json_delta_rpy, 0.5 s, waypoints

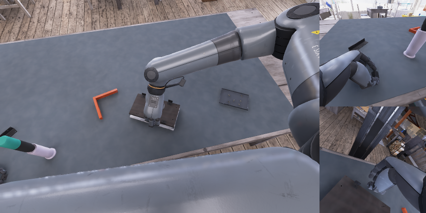R 352 -26 109, 0 0 -100, -93 37 0, 10, tips 17 33 123, 25 60 124, 6 60 124, -13 41 66. L 213 648 14, 0 -57 -82, -98 -16 11, 11, tips 17 -27 124, 25 -65 125, 6 -44 75, -13 -40 67. Base. Camera 113 -8 692, 45 -6 -89, -12 -99 0

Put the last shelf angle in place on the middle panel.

{"right": {"position": {"x": 0.0, "y": 0.1, "z": -0.3}, "thumb": {"thumb_x": 0.0, "thumb_y": -0.1, "thumb_z": 0.2}, "index": {"index_x": -0.4, "index_y": -0.5, "index_z": 0.1}, "middle": {"middle_x": 0.0, "middle_y": -0.4, "middle_z": 0.0}, "ring": {"ring_x": -0.2, "ring_y": 0.0, "ring_z": -0.3}}, "left": {"position": {"x": -0.4, "y": -0.9, "z": -1.0}, "rotation": {"roll": 0.0, "pitch": -0.1, "yaw": 0.0}, "grip": 0.00, "thumb": {"thumb_x": -0.4, "thumb_y": -8.9, "thumb_z": -1.9}, "index": {"index_x": -1.3, "index_y": 8.1, "index_z": -1.9}, "middle": {"middle_x": 0.0, "middle_y": 0.0, "middle_z": -2.5}, "ring": {"ring_x": 0.0, "ring_y": 0.0, "ring_z": -2.0}}}
